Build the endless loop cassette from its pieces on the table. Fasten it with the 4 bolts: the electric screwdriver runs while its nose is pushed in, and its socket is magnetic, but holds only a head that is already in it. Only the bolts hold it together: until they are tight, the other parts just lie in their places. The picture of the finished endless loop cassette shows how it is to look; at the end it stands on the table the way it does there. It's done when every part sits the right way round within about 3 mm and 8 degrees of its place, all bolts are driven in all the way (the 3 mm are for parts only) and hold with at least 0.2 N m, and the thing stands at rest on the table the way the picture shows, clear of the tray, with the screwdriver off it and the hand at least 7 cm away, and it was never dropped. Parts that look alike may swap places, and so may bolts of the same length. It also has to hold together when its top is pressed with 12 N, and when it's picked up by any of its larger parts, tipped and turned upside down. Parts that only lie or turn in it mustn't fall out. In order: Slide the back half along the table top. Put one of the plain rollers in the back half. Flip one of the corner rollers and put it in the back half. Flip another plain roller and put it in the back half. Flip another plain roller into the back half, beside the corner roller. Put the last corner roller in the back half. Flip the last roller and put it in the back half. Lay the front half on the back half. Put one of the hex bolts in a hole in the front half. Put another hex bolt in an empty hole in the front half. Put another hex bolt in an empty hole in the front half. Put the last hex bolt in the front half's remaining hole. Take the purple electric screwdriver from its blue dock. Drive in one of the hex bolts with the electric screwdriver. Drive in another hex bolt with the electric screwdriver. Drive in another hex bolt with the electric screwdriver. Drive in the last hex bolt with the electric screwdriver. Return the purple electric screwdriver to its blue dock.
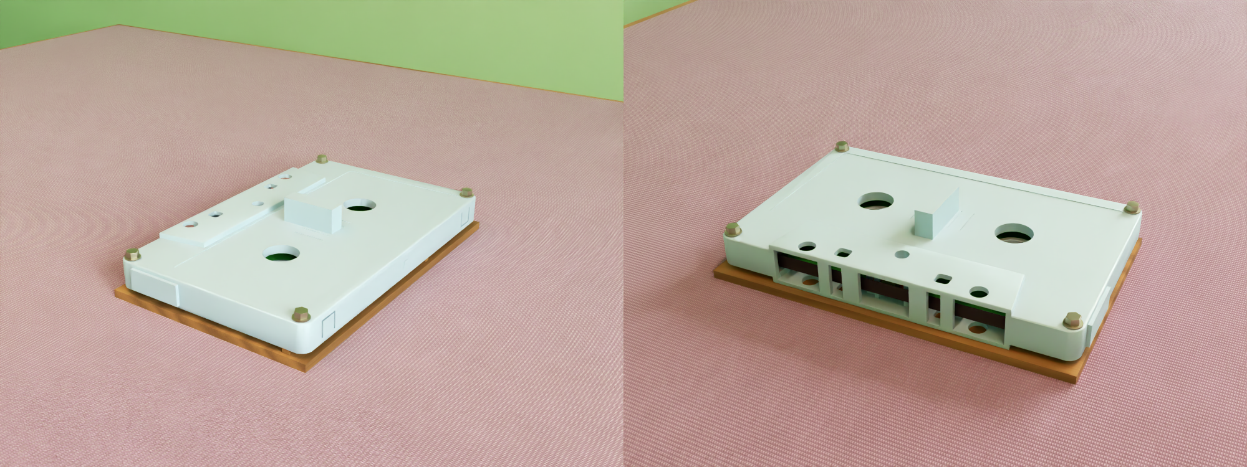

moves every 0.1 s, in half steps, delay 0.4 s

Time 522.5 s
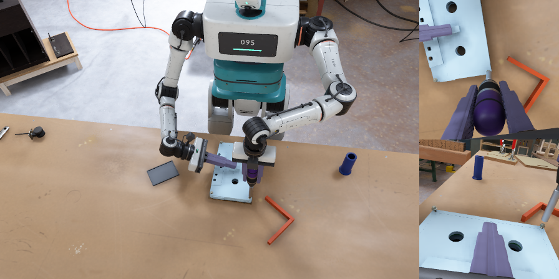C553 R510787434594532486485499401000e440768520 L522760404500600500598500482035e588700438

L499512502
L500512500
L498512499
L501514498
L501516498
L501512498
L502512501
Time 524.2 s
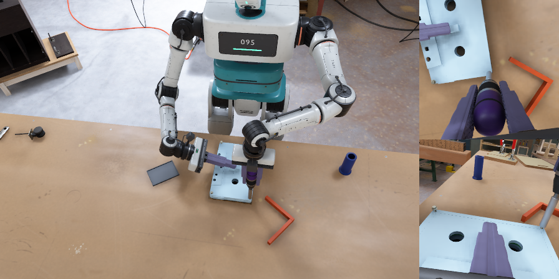C553 R510787434594532486485499401000e440768520 L522764404499600500598501482035e588702439

hold
L502516501
hold
hold
hold
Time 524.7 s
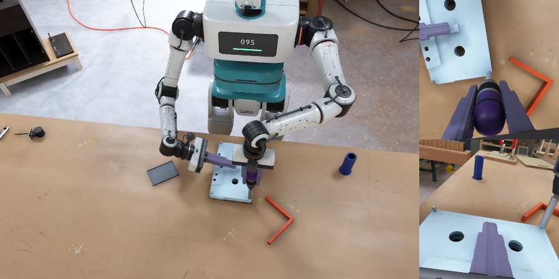C553 R510787434594532486485499401000e440768520 L522764404499600500598501482035e588703439

hold
L503516499
hold
hold
hold
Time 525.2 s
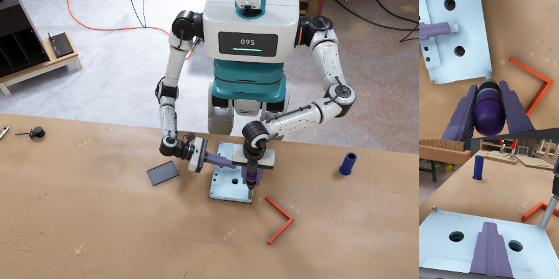C553 R510787434594532486485499401000e440768520 L522765404499600499598501482035e588703439

L502516501
hold
hold
hold
hold
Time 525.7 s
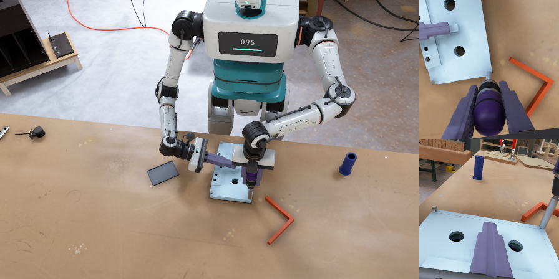C553 R510787434594532486485499401000e440768520 L522765404499600500598501482035e588703439

hold
L502516501
hold
hold
hold
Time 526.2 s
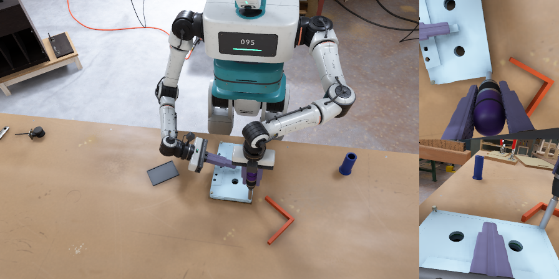C553 R510787434594532486485499401000e440768520 L522765404499600500598501482035e588703439

L503516499
hold
hold
hold
L502516501
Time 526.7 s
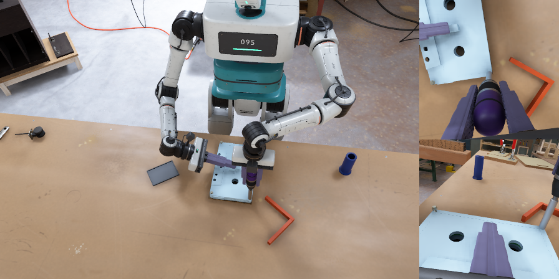C553 R510787434594532486485499401000e440768520 L522765404499600499598501482035e588703439

hold
hold
hold
hold
hold
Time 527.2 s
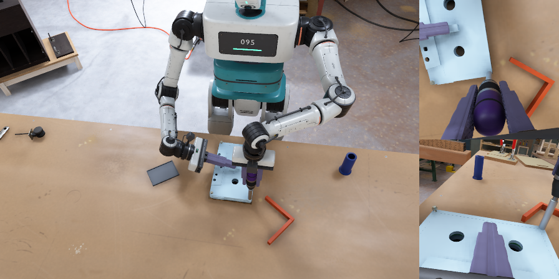C553 R510787434594532486485499401000e440768520 L521766404499600500599501483035e588703439

hold
Le446662537
hold
R497510501
hold
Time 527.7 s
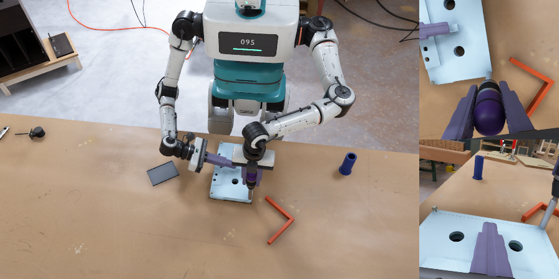C553 R510787434594532486485499401000e440768520 L522766404499600499598501482035e588703439

hold
hold
hold
hold
hold
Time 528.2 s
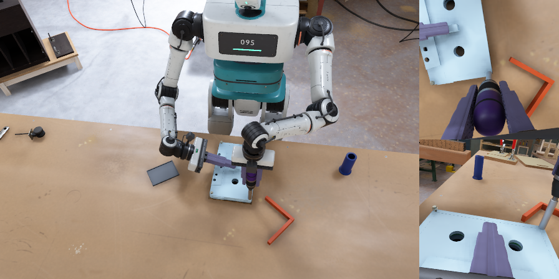C553 R510787435594532486485499401000e440768520 L522766404499600500598501482035e581723443

hold
hold
hold
hold
hold
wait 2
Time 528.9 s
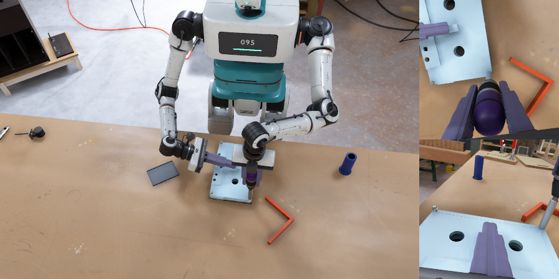C553 R510787435594532486485499401000e440768520 L522766404499600499598501482035e581723443

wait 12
L503508499
L503488499e506482494
L494464501e503460488
L478444505e489442484
L451440509e468430487
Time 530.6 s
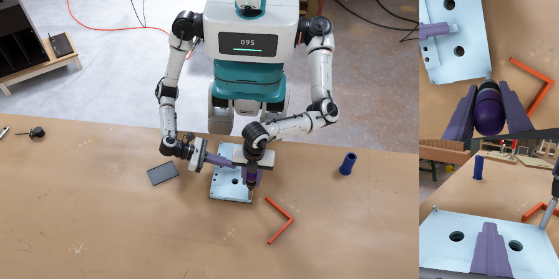C553 R510787435594532486485499401000e440768520 L522765404499600500598501482035e581723443

L423464513e445432493
L405488515
L400500515e412472515
L405502515
L417506515
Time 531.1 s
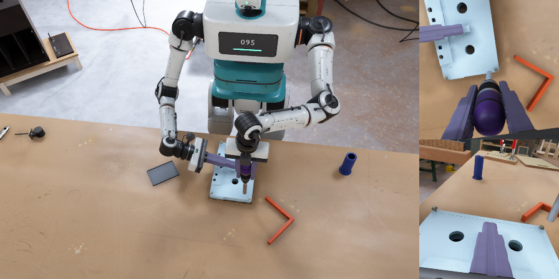C553 R510787434594532486485499401000e440767520 L512754406500600500598500482035e575708440

L435514513
L463526505
L487526499
L498516499
hold
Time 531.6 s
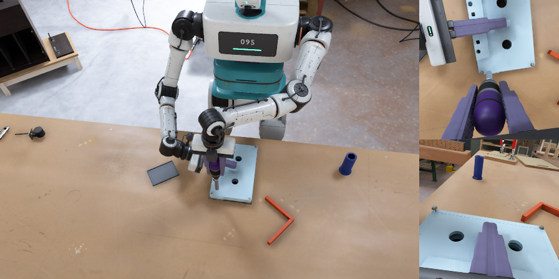C553 R510787434594532486485499401000e440767520 L488756410500600501598500482035e552702446

L500498500
hold
hold
hold
hold
